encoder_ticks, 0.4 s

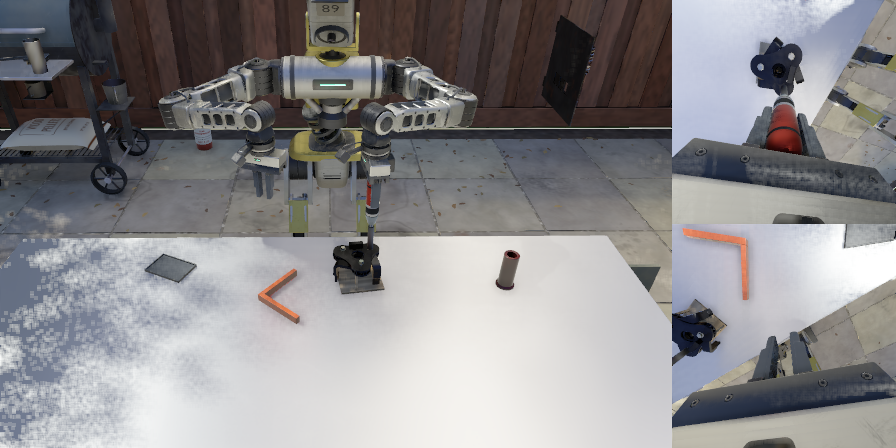R joints 87 43 -77 103 -90 101 79, 441 -180 971, 0 -1 -100, -35 -94 0, 18. L joints 93 22 -82 78 -89 100 -26, 505 92 992, -1 0 -100, -99 -13 1, 33. Torso joints 379. Base. Camera 1594 -27 1685, -82 2 -58, 2 100 1
3034,2541,1174,3217,1025,3199,2952,18,3107,2300,1118,2938,1037,3183,1752,33,379,0,0,2048

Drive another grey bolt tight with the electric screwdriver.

3033,2541,1174,3217,1025,3198,2950,18,3140,2254,1127,2848,1046,3210,1712,24,379,0,0,2048
